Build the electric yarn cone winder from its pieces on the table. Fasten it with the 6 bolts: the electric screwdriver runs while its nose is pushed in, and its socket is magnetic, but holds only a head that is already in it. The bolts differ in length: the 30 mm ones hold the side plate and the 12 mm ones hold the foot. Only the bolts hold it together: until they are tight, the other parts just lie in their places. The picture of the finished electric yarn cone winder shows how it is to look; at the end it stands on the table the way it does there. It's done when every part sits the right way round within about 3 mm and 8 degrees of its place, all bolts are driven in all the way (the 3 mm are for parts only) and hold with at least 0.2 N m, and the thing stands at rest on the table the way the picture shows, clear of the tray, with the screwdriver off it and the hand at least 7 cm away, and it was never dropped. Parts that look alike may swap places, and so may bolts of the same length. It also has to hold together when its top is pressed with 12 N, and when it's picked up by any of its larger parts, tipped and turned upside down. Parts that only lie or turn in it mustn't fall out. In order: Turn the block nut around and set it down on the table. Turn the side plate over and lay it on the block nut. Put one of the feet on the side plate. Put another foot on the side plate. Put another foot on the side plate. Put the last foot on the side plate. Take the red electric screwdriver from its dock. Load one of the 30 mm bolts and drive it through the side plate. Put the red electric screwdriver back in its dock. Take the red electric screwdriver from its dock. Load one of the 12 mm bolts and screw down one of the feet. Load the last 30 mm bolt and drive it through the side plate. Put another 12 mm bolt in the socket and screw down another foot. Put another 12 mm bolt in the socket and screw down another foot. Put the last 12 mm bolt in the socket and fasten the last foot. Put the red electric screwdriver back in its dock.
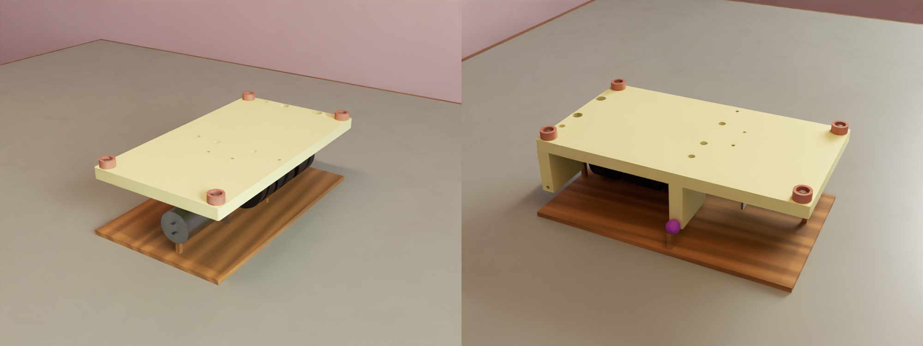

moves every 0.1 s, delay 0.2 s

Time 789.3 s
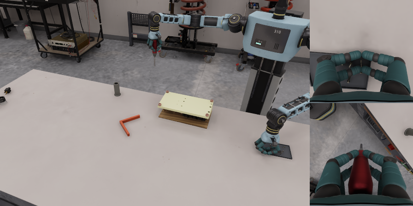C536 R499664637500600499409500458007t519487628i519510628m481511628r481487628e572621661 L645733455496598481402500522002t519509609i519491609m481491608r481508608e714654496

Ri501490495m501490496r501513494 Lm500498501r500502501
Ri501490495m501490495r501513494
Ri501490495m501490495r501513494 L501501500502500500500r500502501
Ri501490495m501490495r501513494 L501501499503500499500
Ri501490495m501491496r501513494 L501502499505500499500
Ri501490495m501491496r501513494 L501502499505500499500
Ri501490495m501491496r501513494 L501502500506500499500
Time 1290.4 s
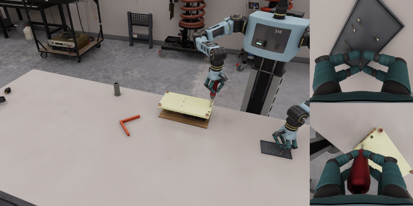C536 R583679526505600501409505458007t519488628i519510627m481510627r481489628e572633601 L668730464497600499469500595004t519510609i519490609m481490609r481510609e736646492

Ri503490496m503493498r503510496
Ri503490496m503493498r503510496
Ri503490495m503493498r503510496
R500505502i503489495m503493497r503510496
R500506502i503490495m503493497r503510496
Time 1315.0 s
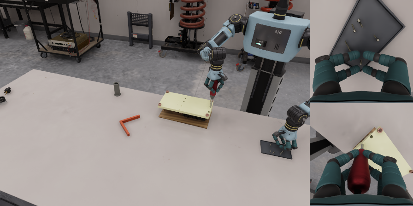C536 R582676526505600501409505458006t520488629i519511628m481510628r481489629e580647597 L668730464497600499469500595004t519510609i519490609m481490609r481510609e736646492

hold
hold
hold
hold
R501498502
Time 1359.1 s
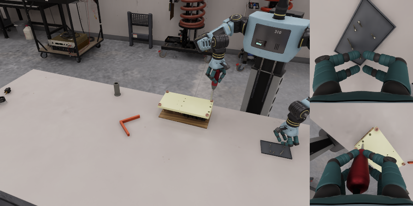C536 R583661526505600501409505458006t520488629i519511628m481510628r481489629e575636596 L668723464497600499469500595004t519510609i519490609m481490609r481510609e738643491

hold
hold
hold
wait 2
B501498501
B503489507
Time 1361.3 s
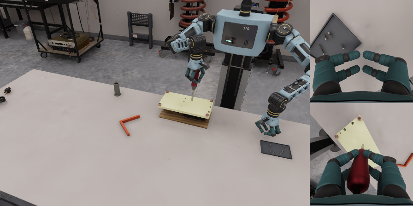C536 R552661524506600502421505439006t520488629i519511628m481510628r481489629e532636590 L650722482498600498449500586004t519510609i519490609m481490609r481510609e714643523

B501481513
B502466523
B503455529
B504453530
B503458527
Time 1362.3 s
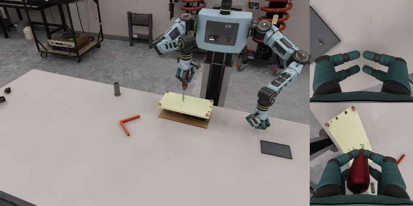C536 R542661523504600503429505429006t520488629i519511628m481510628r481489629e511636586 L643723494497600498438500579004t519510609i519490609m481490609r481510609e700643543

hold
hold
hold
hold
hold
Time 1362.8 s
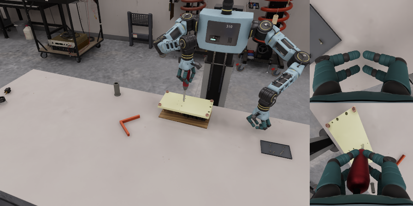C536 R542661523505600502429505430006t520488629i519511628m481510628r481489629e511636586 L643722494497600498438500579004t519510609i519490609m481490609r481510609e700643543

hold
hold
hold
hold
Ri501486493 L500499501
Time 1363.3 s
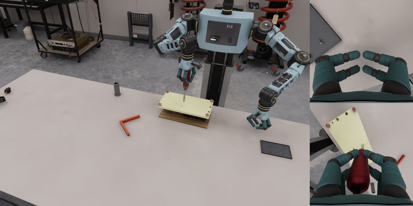C536 R542661523504600503429505429006t520488629i519511628m481510628r481489629e511636586 L644722494497600498438500579004t519510609i519490609m481490609r481510609e700643543

Ri501486493
Ri501486493
Ri501486493
Ri501486493m501489495
Ri501486493m501489495
hold
Rm501489494
Rm501488494
Rm501489494
Rr501513494
Rr501513494
Ri501486493m501489495r501513495
Ri501486493m501489495r501513495
R497499504i501486493m501489495r501513495
R488500509i501486493m501489495r501513494e490498508
R477500517i501486493m501489495r501513494e479494518
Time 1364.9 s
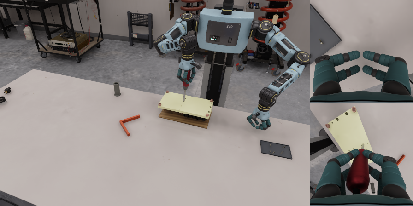C536 R542661523504600503429505429006t520488629i519510628m481510628r481488629e511636586 L644722494497600498438500579004t519510609i519490609m481490609r481510609e700643543

R463500525i501486493m501489495r501513494e466486530
R452500532i501486493m501489495r501513494e459479540
R446500536i501486493m501489495r501513494e458474548
R444501539500500499500i501486493m501489495r501513494e463477551
R444501539i501486493m501489495r501513494
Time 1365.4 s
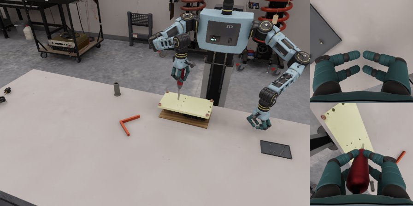C536 R530662530504600502429504429006t520488629i519510628m481510628r481488629e499631598 L644723494497600498439500579004t519510609i519490609m481490609r481510609e700643543

R445501539i501486493m501489495r501513494
R445501539i501486493m501489495r501513494
R444500539i501486493m501489495r501513494
R443499540i501486493m501489495r501513494
R442498540500501500500i501486493m501489495r501513494
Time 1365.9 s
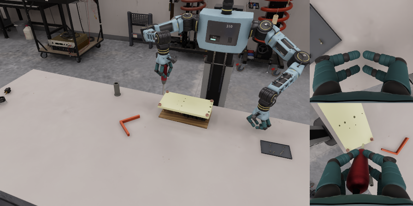C536 R508663545505600502429505429006t520488629i519510628m481510628r481488629e488626619 L644722494497600498438500579004t519510609i519490609m481490609r481510609e700643543

R444499541i501486493m501489495r501513494
R445499541i501486493m501489495r501513494
R445500541500500500500i501486493m501489495r501513494
R444499540i501486493m501489495r501513494
R445500539i501486493m501489495r501513494
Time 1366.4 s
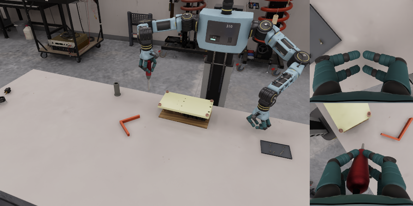C536 R485663560506600501429505430006t520488629i519510628m481509628r481488629e485622637 L643722494497600498438500579004t519510609i519490609m481490609r481510609e700643543

R445499539i501486493m501489495r501513494
R446500539i501486493m501489495r501513494
R447499539501500500500i501486493m501489495r501513494
R446499538i501486493m501489495r501513494
R445500538500500500500i501486493m501489495r501513494
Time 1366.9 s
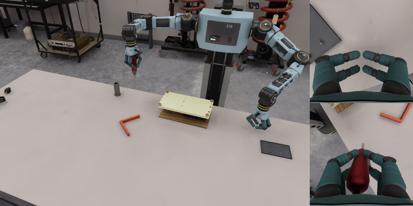C536 R462664576506600501429505430006t520488629i519510628m481509628r481488629e486619647 L643722494497600498438500579004t519510609i519490609m481490609r481510609e700643543

R444501538i501486493m501489495r501513494
R445503537i501486493m501489495r501513494
R451507534i501486493m501489495r501513494
R461511528i501486493m501489495r501513494
R476514518i501486493m501489495r501513494
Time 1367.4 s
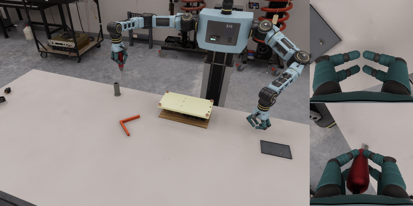C536 R440665590508600501429506430006t520488629i519510628m481509628r481488629e486619647 L643722494497600498438500579004t519510609i519490609m481490609r481510609e700643543

R488513509i501486493m501489495r501513494
Ri501486493m501489495r501513494
Ri501486493m501489495r501513494
R502500501i501486493m501489495r501514494
Ri501486493m501489495r501514494
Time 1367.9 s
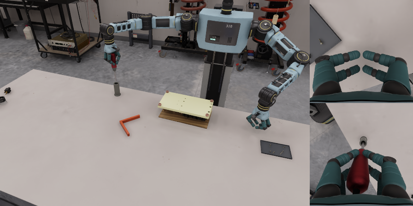C536 R431670596507600501429506430006t520488629i519510628m481509628r481488629e486620646 L643722494497600498438500579004t519510609i519490609m481490609r481510609e700643543

Ri501486493m501489495r501514494
Ri501486493m501489495r501513494
Ri501486493m501489495r501513494
Ri501486493m501489495r501513494
Rt498506497i501486493m501489494r501514493
Ri501486493m501489494r501514493
Ri501486493m501489494r501514493
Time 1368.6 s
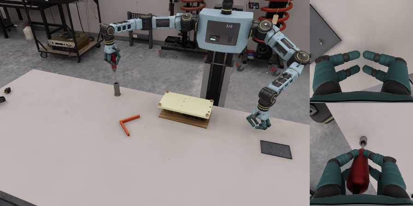C536 R431670596507600501429506430006t520488629i519510628m481509628r481489629e486620646 L643722494497600498438500579004t519510609i519490609m481490609r481510609e700643543

Ri501486493m501489494r501513493
Ri501487494m501489495r501513494
Ri501487494m501489495r501513494
Ri501487493m501489495r501513494
Ri501487494m501489495r501513494
Ri501487494m501489495r501513494
Ri501487494m501489495r501513494
Ri501487494m501489495r501513494
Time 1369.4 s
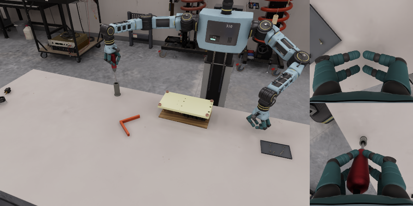C536 R431670596507600501429506430006t519488629i519510628m481510628r481489629e486620646 L643722494497600498438500579004t519510609i519490609m481490609r481510609e700643543

Ri501487494m501489495r501513494
Ri501487494m501489495r501513494
Ri501487494m501489495r501513494
Ri501487494m501489495r501513494
Ri501487494m501489495r501513494
Ri501487494m501489495r501513494
Ri501487494m501489495r501513494
Ri501487494m501489495r501513494
Ri501487494m501489495r501513494
Rm501489495r501513494
Rm501489495r501513494
Rm501489495r501513494
Rm501489495r501513494
Rt499507498m501489495r501513494
Rm501489495r501513494
Rm501489495r501513494
Ri501487493m501489495r501513493
Rt499507497i501486493m501489495r501513493
Ri501486493m501489495r501513493
Ri501486493m501489495r501513494
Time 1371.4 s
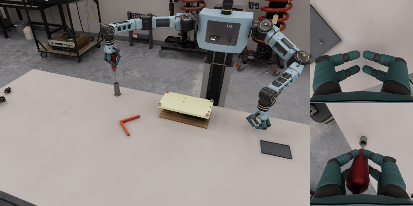C536 R431670596507600501429506430006t519488629i519510628m481510628r481489629e486620646 L643722494497600498438500579004t519510609i519490609m481490609r481510609e700643543

Ri501486493m501489495r501513494
Ri501486493m501489495r501513494
Ri501486493m501489495r501513494
Ri501486493m501489495r501513494
Ri501486493m501489495r501513494
Ri501486493m501489495r501513494
Ri501486493m501489495r501513494
Ri501486493m501489495r501513494
Rm501489495r501513494
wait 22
R502502499501501500500
R502507497
R503516496502500500500
R503525497
R504532498
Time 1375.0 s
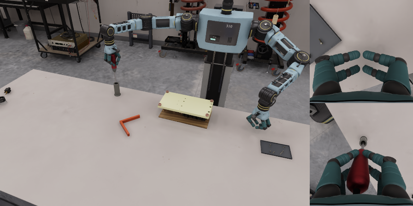C536 R431672595507600502429506430006t519488629i519510628m481510628r481489629e486621645 L643722494497600498438500579004t519510609i519490609m481490609r481510609e700643543

R504536499
R504535501
R503532501e500505496
R502527501
R501521501
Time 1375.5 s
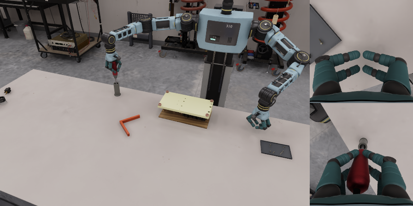C536 R432686594507600503429507430006t519488629i519510628m481510628r481489629e486624643 L643722494497600498438500579004t519510609i519490609m481490609r481510609e700643543

R501516500
R501511501
R501506501
hold
hold
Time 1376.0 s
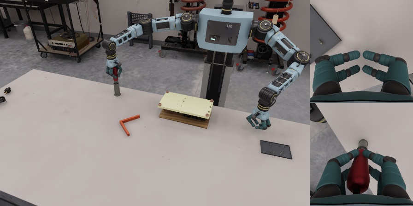C536 R432694594507600503429507430006t519488629i519510628m481510628r481489629e486626642 L643722494497600498438500579004t519510609i519490609m481490609r481510609e700643543

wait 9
R501499500
R501501500
R501503500
R501504501
R501504500
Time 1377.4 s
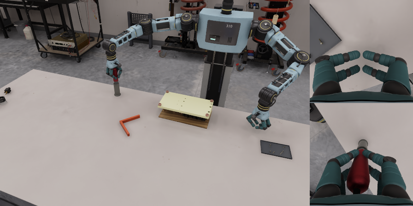C536 R432695594507600503429507430006t519488629i519510628m481510628r481489629e486626641 L643722494497600498438500579004t519510609i519490609m481490609r481510609e700643543

R501503500
R501502500
R501498500
hold
hold
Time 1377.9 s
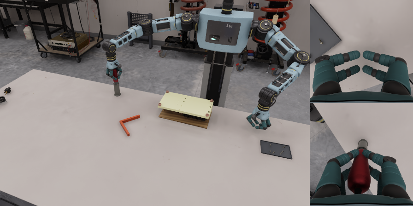C536 R432697594507600503429507430006t519488629i519510628m481510628r481489629e486627641 L644722494497600498438500579004t519510609i519490609m481490609r481510609e700643543

hold
R502498500
hold
hold
hold
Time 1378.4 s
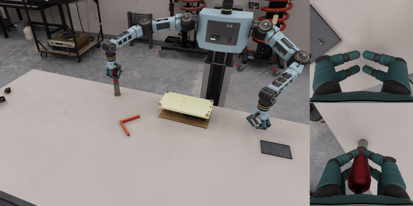C536 R432696594507600504429507430006t519488629i519510628m481510628r481489629e486626641 L643722494497600498438500579004t519510609i519490609m481490609r481510609e700643543

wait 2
R501499500t500505498i500490495m500492497r500509496
Rt500502499i500497499m500498499r500503499
Rt500499500i500501500m500501500r500499500
Rt499496500i500503500m500504500r500497500
R502499500t499494500i500505500m500506500r500494500
Rt499489501i500512501m500513502r500488501
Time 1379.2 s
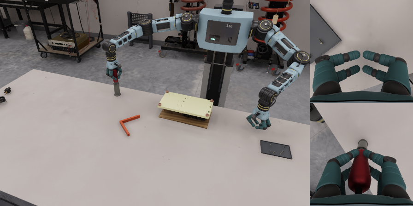C536 R431696594507600503429507430008t520487629i519511629m481511628r481488629e486627641 L643722494497600498438500579004t519510609i519490609m481490609r481510609e700643543

Rt499488502i500515502m500516503r500486502
Rm500512502r500486502
R501499501t500497501i500505502m500505502r500495502
Rm500501501r500500501
Rt500494500i500506500m500506500r500495500
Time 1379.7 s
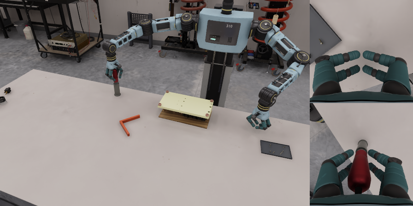C536 R432696594507600503429507430036t518474631i519526630m481525630r481473630e486626641 L643722494497600498438500579004t519510609i519490609m481490609r481510609e700643543

Rt500494500i500506500m500506500r500495500
hold
Rm500503500
R502498501500500501500t500494500i500507500m500507500r500493500
R502496502498500504500t500493500i500508500m500508500r500492500
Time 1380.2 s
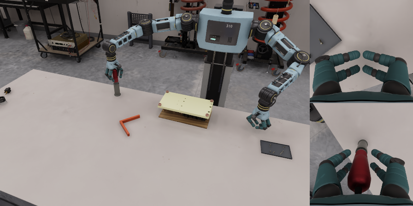C536 R432696594507600503429507430047t519468631i519531631m481531631r481469631e486627641 L643722494497600498438500579004t519510609i519490609m481490609r481510609e700643543

R504493502496500507500
R504494502496500506500
hold
hold
hold
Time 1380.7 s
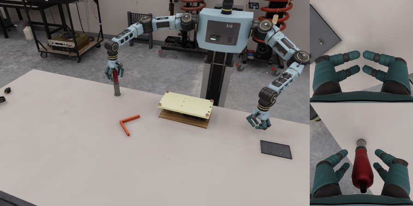C536 R432695594501600500429500430061t519462631i519539631m481538631r481461631e486623647 L643722494497600498438500579004t519510609i519490609m481490609r481510609e700643543

hold
hold
hold
hold
hold
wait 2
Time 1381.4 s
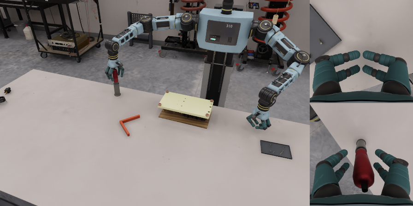C536 R432695594501600499429500430061t519462631i519539631m481539631r481461631e486623647 L643722494497600498438500579004t519510609i519490609m481490609r481510609e700643543

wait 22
R501501501502500500500
R501504500505500501500
R501507500505500501500
R500507500504500501500
R500506500
hold
hold
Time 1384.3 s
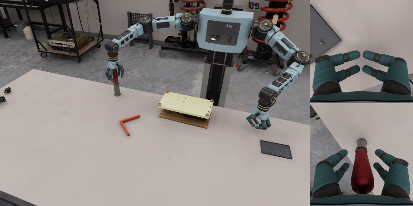C536 R432697594500600504429503430061t519462631i519539631m481539631r481461631e486625644 L643722494497600498438500579004t519510609i519490609m481490609r481510609e700643543

Rt500502500i500497500m500497500r500502500
Rt500505500i500495500m500495500r500505500
hold
Rt500505500i500495500m500495500r500505500
Rt500505500i500495500m500495500r500505500
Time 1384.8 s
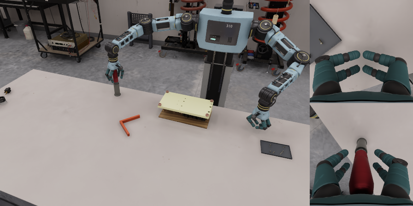C536 R432698594500600505429503430054t519465631i519535631m481535631r481464631e486626644 L643722494497600498438500579004t519510609i519490609m481490609r481510609e700643543

Rt500505500i500495500m500495500r500505500
Rt500501500i500498500m500498500r500502500
Rt500506499i500491499m500491499r500509499
Rt500510498i500485497m500485497r500515497
Rt500512497i500482495m500482495r500519495
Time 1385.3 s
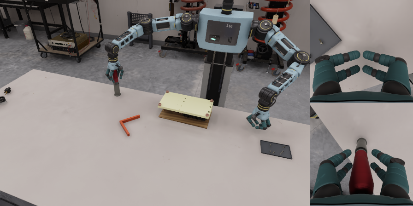C536 R432698594500600505429503430044t519470631i519530631m481530631r481470631e486626644 L643722494497600498438500579004t519510609i519490609m481490609r481510609e700643543

Rt500514497i500480494m500480494r500520494
Rt500512497i500484495m500484495r500517495
Rt500510497i500487496m500488496
Rt500505500i500493499m500495500r500507499
Rt500504500
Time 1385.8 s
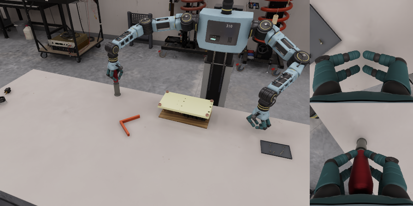C536 R432698594500600505429503430011t519485628i519513627m481511627r481487628e486626644 L643722494497600498438500579004t519510609i519490609m481490609r481510609e700643543

Rt500507499i500488496m500490497r500512496
Rt500507497i500487494m500489495r500513494
hold
hold
Rr500512495
Ri500488495
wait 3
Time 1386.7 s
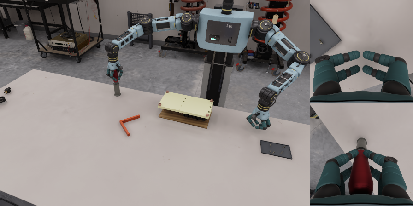C536 R432698594500600505429503430010t519486629i519512628m481511628r481488628e486626644 L643722494497600498438500579004t519510609i519490609m481490609r481510609e700643543

hold
hold
hold
hold
hold
hold
hold
hold
hold
Rr500512494
hold
hold
hold
hold
hold
Rt499506498
hold
hold
Rt500506498
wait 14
Ri501487494
Rm501490496
Ri501487494m501490496
Ri501487494m501490496
Ri501487494
Ri501487494
Ri501487494
Ri501487494
Ri501487494r501512494
Ri501487494r501512494
Ri501487494r501512494
Ri501487494
Ri501487494
Ri501487494m501490495
Ri501487494m501490495
Ri501487494m501490495
Ri501487494m501490496r501512495
Ri501487494m501490496r501512495
Ri501487494m501490496r501513494
Ri501487494r501513494
Ri501487494m501490495r501513494
Ri501487494m501490495r501513494
Ri501487494m501490495r501513494
Ri501487494m501490496r501513494
Ri501487494m501490496r501513494
Ri501487494m501490496r501513494
Ri501487494m501490495r501513494
Ri501487494m501490495r501513494
Ri501487494m501490495r501513494
Ri501487494m501490496r501513494
Ri501487494m501491496r501513494
Ri501487494m501491496r501513494
R502499501i501487494m501490495r501513494
R502495501i501487494m501490495r501513494
R502489500i501487494m501490495r501513494
R502478499i501487494m501491496r501513494
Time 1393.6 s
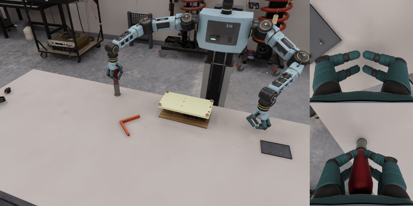C536 R432698594500600505429503430010t519486629i519512628m481510628r481488628e486625644 L643722494497600498438500579004t519510609i519490609m481490609r481510609e700643543

R503467497i501487494m501491496r501513494
R503455497498500500500i501488494m501491496r501513494
R504446496497500499500i501488494m501491496r501513494
R503439497496500499500i501488494m501490496r501513494
R503436498496500499500i501488494m501491496r501513494
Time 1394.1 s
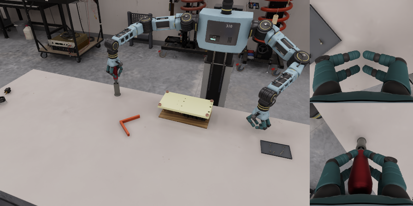C536 R432688593500600504429503430010t519486629i519512628m481510628r481488628e486622646 L643722494497600498438500579004t519510609i519490609m481490609r481510609e700643543

R503443500i501488494m501491496r501513494
R502454501i501488494m501490496r501513494
R502470501i501488494m501490495r501513494
Ri501488494m501490495r501513494
Rt499506498i501488495m501491496r501513494
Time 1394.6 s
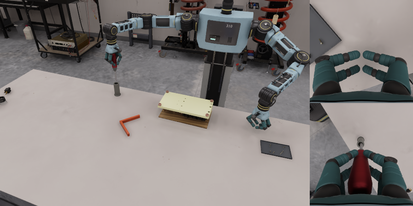C536 R433666593500600500429500430010t519486629i519512628m481510628r481488628e486618648 L643722494497600498438500579004t519510609i519490609m481490609r481510609e700643543

Ri501488495m501491496r501513494
Ri501488494m501491496r501513494
Ri501488494m501491496r501513494
Ri501488494m501491496r501513494
Ri501488495m501491496r501513495
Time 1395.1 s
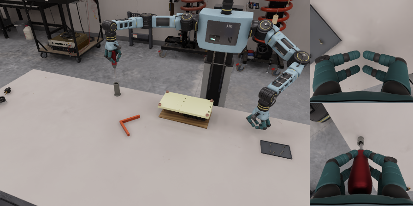C536 R433664592501600500429501430010t519486629i519512628m481510628r481488628e486618647 L643722494497600498438500579004t519510609i519490609m481490609r481510609e700643543

Ri501488495m501491496r501513495
Ri501488495m501491496r501513495
Ri501488495m501491496r501513494
Ri501488495m501490496r501513494 B500504497
Ri501488494m501490496r501513494 B499515489
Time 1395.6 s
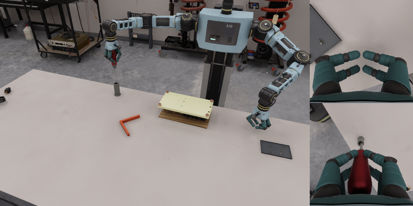C536 R433664592501600500429501430010t518486629i519512628m481510628r481488629e486618647 L643722494497600498438500579004t519510609i519490609m481490609r481510609e700643543

Ri501488494m501490496r501513494 B499530479
Ri501488494m501490495r501513494 B499542471
Ri501488494m501490495r501513494 B499546469
Ri501488494m501490495r501513494 B499540472
Ri501488495m501490496r501513494 B499527481
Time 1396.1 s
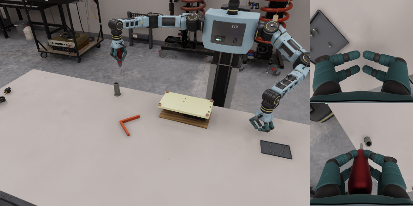C536 R446663602500600500423500436010t518486629i519511628m481510628r481488629e503618652 L648722487497600498445500584004t519510609i519490609m481490609r481510609e708643531

Ri501488495m501491496r501513494 B499512491
Ri501488495m501491496r501513494 B498512491
Ri501488494m501490495r501513493 B496525481
Ri501488494m501490495r501513493 B494540471
Ri501488494m501490495r501513494 B494545468
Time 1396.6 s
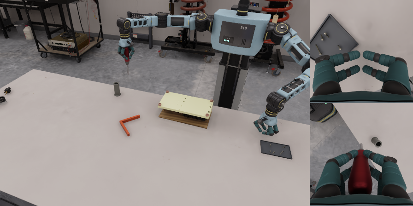C536 R453666610502600500420501441010t518486629i519512628m481510628r481488628e517618656 L648722482498600498450501587004t519510609i519490609m481490609r481510609e714643522

Ri501488494m501490495r501513494 B494541471
Ri501488494m501490495r501513494 B495530479
Ri501488494m501491496r501513494 B498515489
Ri501488495m501491496r501513494 B498511491
Ri501488495m501491496r501513494 B494521483
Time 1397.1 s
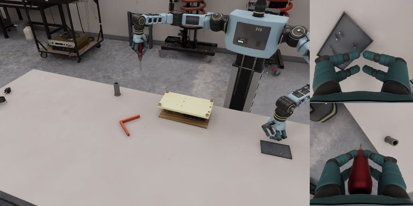C536 R474663618500600500415500448010t518486629i519511628m481510628r481488628e537619660 L656723474496600499458499591004t519510609i519490609m481490609r481510609e721643509

Ri501488494m501491495r501513494 B490536473
Ri501488494m501490495r501513494 B488544469
Ri501488494m501490495r501513494 B489543470
Ri501488494m501490496r501513494 B491533476
Ri501488494m501491496r501513494 B496517487
